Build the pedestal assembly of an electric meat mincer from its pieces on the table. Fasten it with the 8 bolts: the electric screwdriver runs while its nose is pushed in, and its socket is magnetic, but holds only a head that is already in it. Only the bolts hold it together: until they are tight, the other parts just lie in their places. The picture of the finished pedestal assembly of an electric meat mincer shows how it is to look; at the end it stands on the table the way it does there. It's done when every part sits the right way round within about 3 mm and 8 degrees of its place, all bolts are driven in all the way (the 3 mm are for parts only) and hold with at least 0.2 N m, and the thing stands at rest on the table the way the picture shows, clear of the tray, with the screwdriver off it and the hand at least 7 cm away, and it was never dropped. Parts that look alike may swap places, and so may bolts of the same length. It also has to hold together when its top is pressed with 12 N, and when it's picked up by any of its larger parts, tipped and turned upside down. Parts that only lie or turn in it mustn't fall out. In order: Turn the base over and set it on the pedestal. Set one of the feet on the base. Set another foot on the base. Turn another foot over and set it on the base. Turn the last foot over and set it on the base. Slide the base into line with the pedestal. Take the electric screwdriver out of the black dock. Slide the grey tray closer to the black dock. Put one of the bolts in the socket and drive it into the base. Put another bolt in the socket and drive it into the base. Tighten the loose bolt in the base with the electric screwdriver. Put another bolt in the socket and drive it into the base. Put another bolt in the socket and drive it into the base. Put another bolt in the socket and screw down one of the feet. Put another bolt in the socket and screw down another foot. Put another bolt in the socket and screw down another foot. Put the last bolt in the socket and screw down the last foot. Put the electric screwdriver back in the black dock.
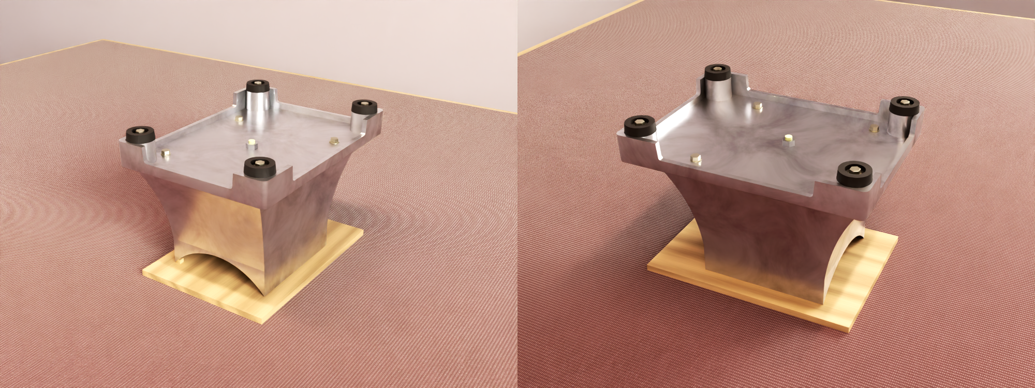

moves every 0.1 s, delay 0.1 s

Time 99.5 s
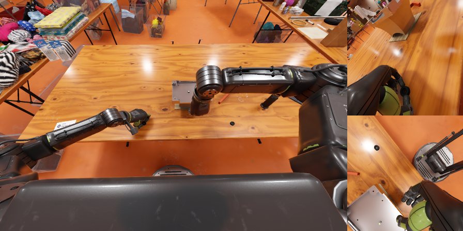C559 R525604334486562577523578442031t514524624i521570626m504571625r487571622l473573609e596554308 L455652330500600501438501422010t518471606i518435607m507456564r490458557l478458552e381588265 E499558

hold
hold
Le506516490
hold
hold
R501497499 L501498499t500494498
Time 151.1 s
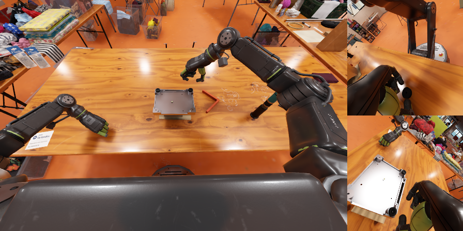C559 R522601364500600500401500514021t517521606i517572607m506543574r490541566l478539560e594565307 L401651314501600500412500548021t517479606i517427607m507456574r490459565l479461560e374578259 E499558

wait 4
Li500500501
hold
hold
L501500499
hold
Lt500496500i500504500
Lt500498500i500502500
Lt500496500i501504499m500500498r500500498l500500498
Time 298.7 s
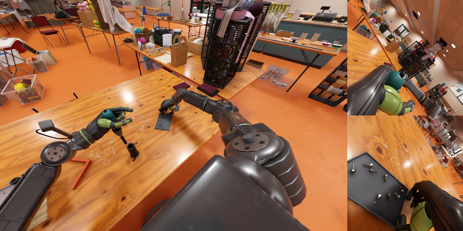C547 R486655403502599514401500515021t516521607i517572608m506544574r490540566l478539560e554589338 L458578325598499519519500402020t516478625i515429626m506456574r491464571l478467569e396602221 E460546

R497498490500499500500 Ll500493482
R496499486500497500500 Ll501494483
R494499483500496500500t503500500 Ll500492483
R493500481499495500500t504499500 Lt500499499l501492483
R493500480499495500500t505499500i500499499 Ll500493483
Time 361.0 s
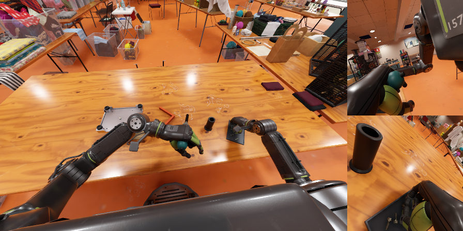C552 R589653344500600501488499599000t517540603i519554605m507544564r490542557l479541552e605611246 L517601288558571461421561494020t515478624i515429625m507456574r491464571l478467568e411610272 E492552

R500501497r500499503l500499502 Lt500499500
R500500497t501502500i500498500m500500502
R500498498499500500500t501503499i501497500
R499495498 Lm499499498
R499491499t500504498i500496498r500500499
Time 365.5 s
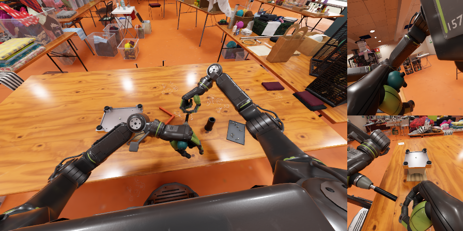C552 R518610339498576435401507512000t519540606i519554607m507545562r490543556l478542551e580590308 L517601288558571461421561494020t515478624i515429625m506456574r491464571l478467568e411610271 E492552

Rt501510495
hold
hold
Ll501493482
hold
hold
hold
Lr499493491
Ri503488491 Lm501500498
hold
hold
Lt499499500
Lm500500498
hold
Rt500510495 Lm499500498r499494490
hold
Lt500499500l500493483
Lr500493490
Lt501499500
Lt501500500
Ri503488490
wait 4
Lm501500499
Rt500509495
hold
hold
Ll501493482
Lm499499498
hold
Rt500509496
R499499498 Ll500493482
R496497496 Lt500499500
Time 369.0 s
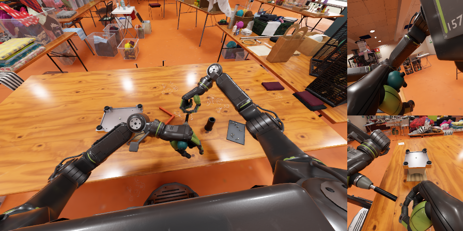C552 R518610339498576435401507512000t519541606i519554607m507545562r490543556l478542551e580590308 L517601288558571461421561494020t515478624i515429625m506456574r491463571l478467568e411610271 E492552

R494495493
R494494494500501500500 Lr499494490
R496496496 Lm500500498
R498497497
R499498496
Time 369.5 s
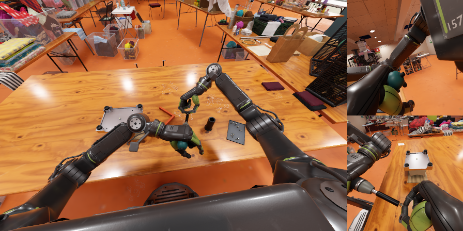C552 R515608337497576435401507513000t519541606i519554607m507545562r490543556l478542551e581590308 L517601288558571461421561494020t515478624i515429625m506456574r490464571l478467568e411610271 E492552

R499499497i503487490
R498499497
R498500497
R498500497
R498500497 Lm501500499
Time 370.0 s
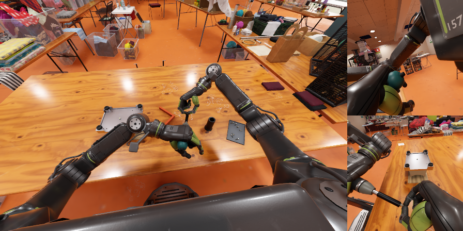C552 R515608336497576435401507513000t518540606i519554607m507545562r490543556l478542551e581591307 L517601288558571462421561494020t515478624i515429625m506456574r490464571l478467568e411610271 E492552

R498501497 Lt499499500
R498501497
hold
R498500497502501503500 Lm500500498
R499499497503503507500
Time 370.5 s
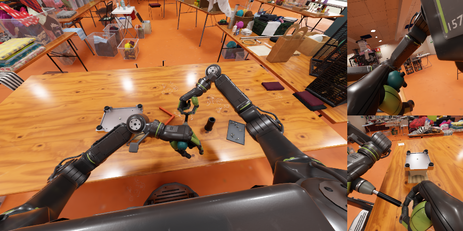C552 R515609336497576435401507513000t518540606i519554607m507545562r490543556l478542551e581591307 L517601288559571461421561493020t514477624i515429625m507456575r490464571l478467568e411610271 E492552

R501498497505506511500 Lm499500498
R501498497507508514500 Lt500500501
R501499497508508515500
R500499498507508515500i503487489
R500499498506509516500 Lt501500500
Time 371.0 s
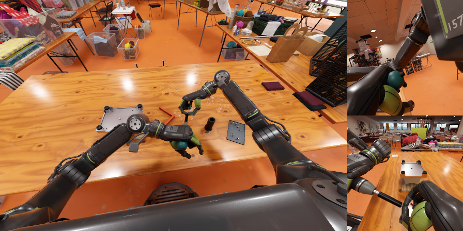C552 R514608336474579444404485523000t518540606i519554607m507545562r490543556l478542551e588597299 L517601288559571461421561493020t514478625i515429625m506456574r490464571l478467568e411610271 E492552

R500498497506508517500 Lt501499499
R500498497505507517500
R500499497504507517500 Lr500493490
R499500497503506517500
R499500497503506517500e497516478
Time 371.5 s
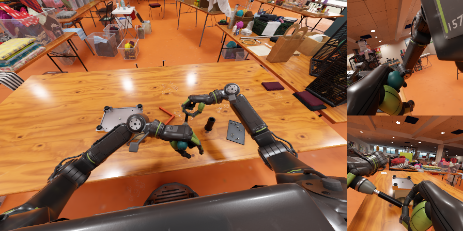C552 R514608336443571458418454533000t518540606i519554607m507545562r490543556l478542551e592606286 L517601288559571461421561493020t515478624i515429625m506456574r491464571l478467568e411610271 E492552

R499500497503506517500 Ll501492483
R499500497504506517500
R499500497504506518500
R499500498504506518500 Lr499493490
R499501498504506517500 Ll500493483
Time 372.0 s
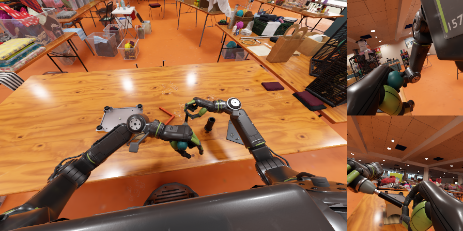C552 R513607336419551470441429538000t518540606i519554607m507545562r490543556l478542551e588615275 L517601288559571462421561493020t515477624i515429625m506456574r491463571l479467568e411610271 E492552

R499501498503506517500 Lm501500498
R499501498503506516500
R499500497503506514500
R499500498502503509500
hold
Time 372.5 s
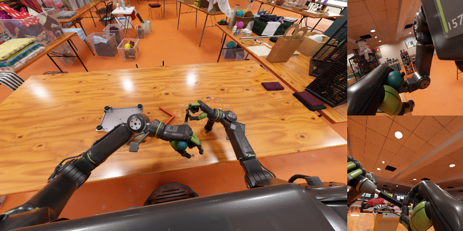C552 R513607337405526483469413538000t518540606i519554607m507545562r490543556l478542551e578623265 L517601288558571461421561493020t515478624i515429625m507456574r491463571l478467568e411610271 E492552

Lm500500499
R499499498500500500500
Lm499500498l500493483
hold
hold
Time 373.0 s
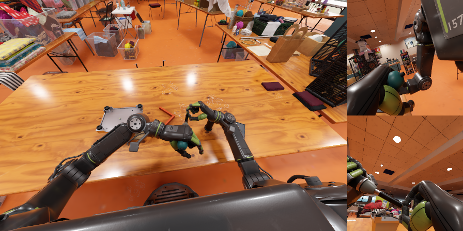C552 R513607337404523484472412538000t518540606i519554607m507545562r490543556l478542551e577624265 L517601288559571461421561493020t515478624i515429625m506456574r491463571l478467568e411610271 E492552

Lr499494490
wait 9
Lt499500500
Rt502509497 Lm501500498
hold
hold
hold
hold
Lt501500500m499500499
hold
hold
R498500499t501505498i502492494
R498499499t500501500i500498499 Lm500500498
R497498499t500498500i499502501
Rt500493500i498509502m500499503r500499502l500499502
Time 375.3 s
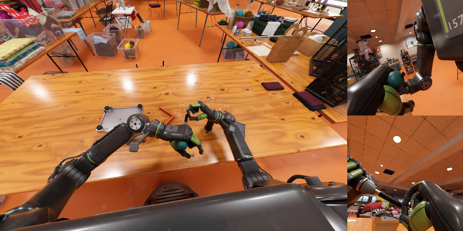C552 R513607337404523484472412538000t518540607i520552606m507545562r490543556l478542551e577624265 L517601288559571461421561493020t515478624i515429625m506456575r490464571l478467568e411610271 E492552

R499499500i498510502m500499506r500497504l501498503
R500501502t499495500m500500506r500498506l500498505 Lr500493490
R501502506i499502500m500500506r500499503l500500504
R501502510t500499500m500500506r500500502l500500503 Ll501492483
R502502512i500499500r500500502
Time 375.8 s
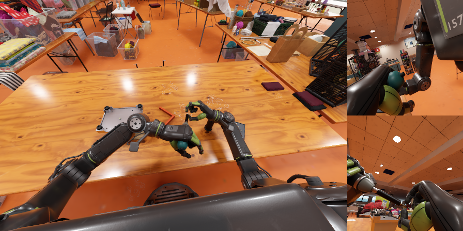C552 R513608339404523484472412538004t517533606i518562608m507544570r490540562l478540556e576624267 L517601288558571461421561494020t515478624i515429625m506456574r491463571l478467568e411610271 E492552

R502503510l500500502
R502502507r500500502
R501501503r500500502l500500501 Lm501500498l500493483
Rr500500502l501499501 Lt499499501r499494490
hold
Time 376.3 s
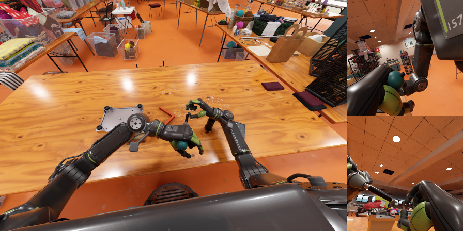C552 R514609343404523484472412538004t518533606i518561608m507544574r490540565l478540559e575622271 L517601288558571461421561494020t515478625i515429625m507456574r491463571l478467568e411610271 E492552

hold
Lt500499500
Lm500500498
hold
Lt501499499m499500498
hold
Lt501499499
hold
Lm500499498
hold
hold
hold
hold
hold
Lm500500498
Lt500500501
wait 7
Lt499499499
Lm501500499l500493483
hold
hold
Lm500500498
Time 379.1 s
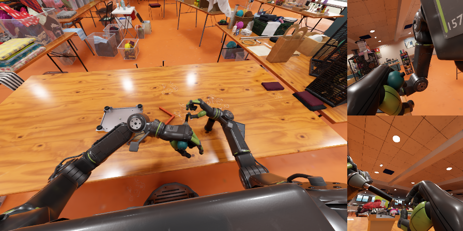C552 R514609343404523484472412538004t518533607i518561608m507544574r490540566l479539559e575622271 L517601288558571461421561494020t514477624i515429625m507456575r491464571l478467568e411610271 E492552

Lt501500500
hold
hold
hold
Lm499500498
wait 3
Lt500500501
Lm500500498
hold
hold
Ll501493483
hold
hold
Lt500499499m501500498
R500500503 L497497501500499501500t500498499
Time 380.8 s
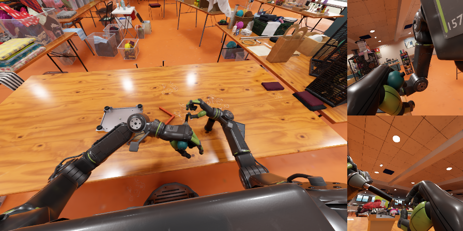C552 R514609343404523484472412538004t518533606i518561608m507544574r490540566l479539559e575622271 L517601288558571461421561494021t515478625i515429625m506456574r491464571l478467568e411610271 E492552

R501501509 L494494505498498503500
R495498513499498497500 L487488513495497504500m500500498
R483491515496496492500 L480482521491495505500
R472485515494494488500e502485529 L474479526488494506500
R465482513493492486500 L470479529487493507500
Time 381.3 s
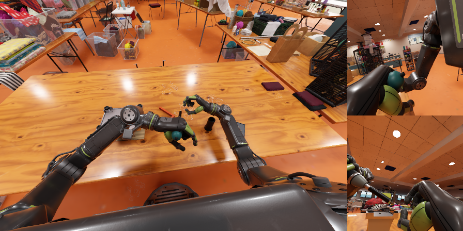C552 R509608349407529478464416540004t518533607i518561608m507544574r490540566l479539559e574620278 L510596295556570456418555482019t515477624i515429625m507456574r491464571l478467568e408606274 E492552

R462481512493492485500 L468478529486492507500t500501500
R462481513494493484500 L468479528486491506500
R461482513494495483500 L467480528486491504500m499500498l500493483
R460483512495496483500 L465481528486491503500
R461485511497498482500 L464481526486491502500
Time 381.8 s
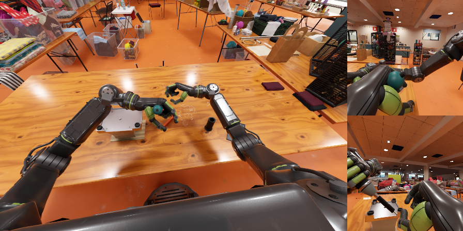C552 R490600356423551462436436543004t518533607i518561608m507544574r490540566l479539559e570608296 L493585311558562447419538456020t515478624i515429625m506456574r490463571l478467568e400596276 E492552

R461486511499499481500 L464480525486490501500m500500498
R462490510501501482500 L464480525487490500500
R463493509502503482500 L462481525487490499500t500499501e486484498
R465496508504504482500 L461483524487490498500
R465497507506506484500 L460485523487490497500
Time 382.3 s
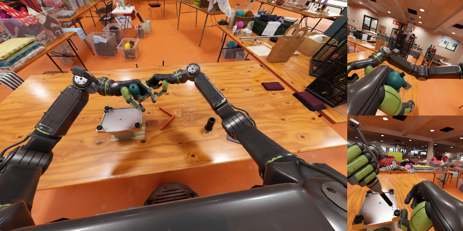C552 R470596362444574462419461544004t518533607i518561608m507544574r490540566l479539559e559593311 L473575325569546444430523433020t515478625i515429625m506456574r490463571l478467568e392589275 E492552

R466500507508507485500e479477512 L459486522488490496500
R469502506509508486500 L460486520488490495500
R471504506510509487500 L460487520488490494500
R471506505511510488500 L460488520489490493500t500499499
R473509505512511490500 L459490519489491493500m501500498
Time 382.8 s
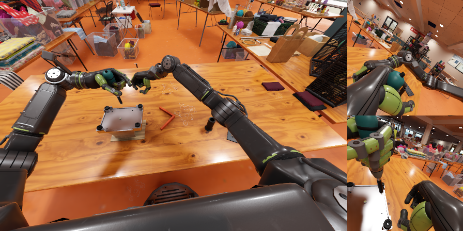C552 R453598367463591481417477551004t518533607i518561608m507544574r490540566l479539559e548581317 L451567337583524449446511417020t515478625i515429625m506456574r490463571l478467568e387584271 E492552

R475510504512511491500 L458491518489491492500
R476511503513511492500 L462495516490491492500e496494498
R476511502514511493500e478494498 L468501512492492494500
R479510501512509494500 L478509508495495496500
R484507501509507496500e482493498 L490515504m500500498
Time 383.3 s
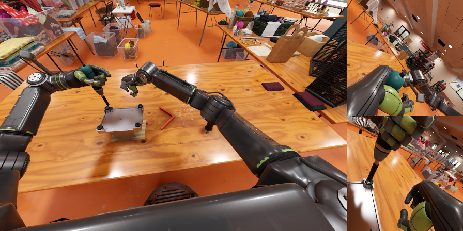C552 R439605370477597509425477562004t518533607i518561608m507544574r490540566l479539559e537577317 L431565347592502461461501408020t515477624i515429625m507456574r490463571l478467568e384582269 E492552

R491504501506505498500 L499517501
L502515500m499500498
L502509499
hold
Lt500501500l501493482
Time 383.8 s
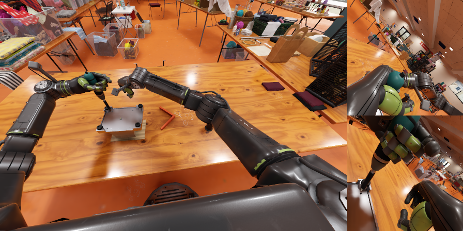C552 R435607371481597517428474564004t518533607i518561608m507544574r490540566l479539559e532575317 L429573348592501462462501408019t515477624i515429625m506456574r490463571l478467568e386585269 E492552

Lm500499498
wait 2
Lt500500501
hold
Ll500493483
Lt500499500r500494490
Lt500498500
hold
Lm501500498
Lt500499499
hold
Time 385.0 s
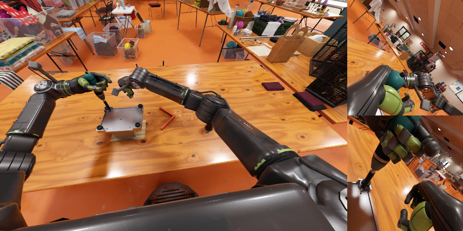C552 R435607371481597517428474564004t518533607i518561608m507544574r490540566l479539559e532575317 L429573348592501462462501408020t515478625i515429625m506456574r491463571l478467568e386585269 E492552

Ll501492483
Lm500500498
hold
hold
Lm499500498
hold
Ll500493483
Lr499494489
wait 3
Lt500501500
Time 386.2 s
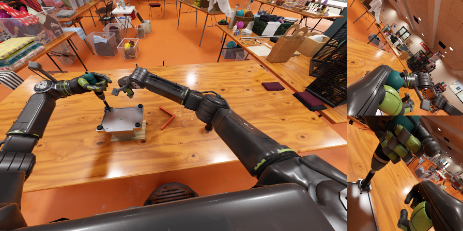C552 R435607371481597517428474564004t518533607i518561608m507544574r490540566l479539559e532575317 L429573348592501462462501408020t515477624i515429625m506456574r490464571l478467568e386585269 E492552

Lt500501501r499494490
Lm501500499
hold
hold
Lm500500498
Lt501498499r500494490
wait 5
Lm499500498
hold
hold
Lt499501501
hold
L502499499m500500498
L502500499
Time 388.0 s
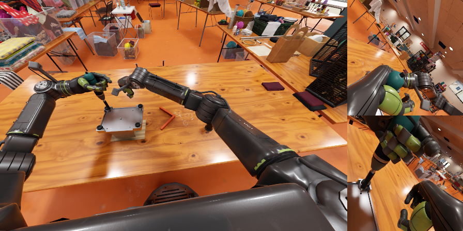C552 R435607371481597517428474564004t518533607i518561608m507544574r490540566l479539559e532575317 L429573348592501462462501408021t515478625i515429625m506457574r491464571l478467568e386585269 E492552

L502501499
L503502499m501499498
L503503499t500499499
L504502500t500498499
Lm500500498
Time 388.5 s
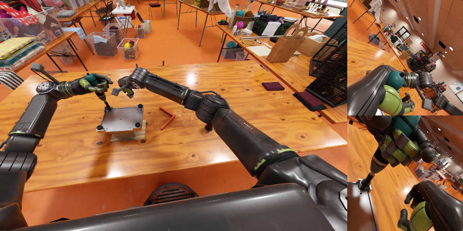C552 R435607371481597517428474564004t518533607i518561608m507544574r490540566l479539559e532575317 L430575348592501462462501408021t515478625i515429625m507456574r491464571l478467568e387586270 E492552

L502500499
hold
L501500498
hold
L500499499r499493490
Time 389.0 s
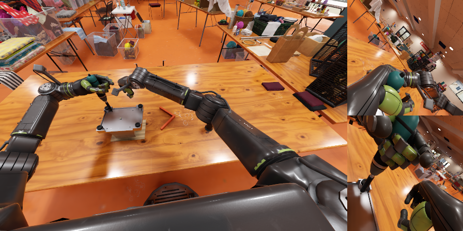C552 R435607371481597517428474564004t518533607i518561608m507544574r490540566l479539559e532575317 L430576348592501462462501408019t515477624i515429625m506456574r491464571l478467568e387586270 E492552

hold
L500499500t500500501
Lm499500498
L502498499
Lt501500500
